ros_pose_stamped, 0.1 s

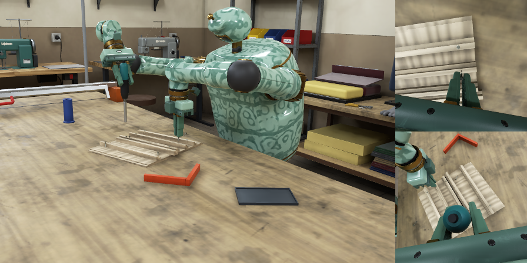R 577 -123 227, 0 60 -80, 100 0 0, 29. L 461 38 62, -3 -4 -100, 1 100 -4, 6. Base. Camera 1206 1175 439, -57 -78 -26, -81 58 2
right_pose: {position: {x: 0.5773, y: -0.1234, z: 0.2270}, orientation: {x: -0.671, y: -0.670, z: -0.224, w: 0.225}}
right_gripper: {position: 0.0294}
left_pose: {position: {x: 0.4611, y: 0.0380, z: 0.0625}, orientation: {x: -0.006, y: -1.000, z: 0.021, w: 0.014}}
left_gripper: {position: 0.0060}
base: {forward: 0.0000, left: 0.0000, turn_left: 0.000}

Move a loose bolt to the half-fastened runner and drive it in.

right_pose: {position: {x: 0.5771, y: -0.1235, z: 0.2277}, orientation: {x: -0.671, y: -0.671, z: -0.223, w: 0.225}}
right_gripper: {position: 0.0012}
left_pose: {position: {x: 0.4613, y: 0.0384, z: 0.0621}, orientation: {x: -0.006, y: -1.000, z: 0.022, w: 0.013}}
left_gripper: {position: 0.0033}
base: {forward: 0.0000, left: -0.0001, turn_left: 0.000}
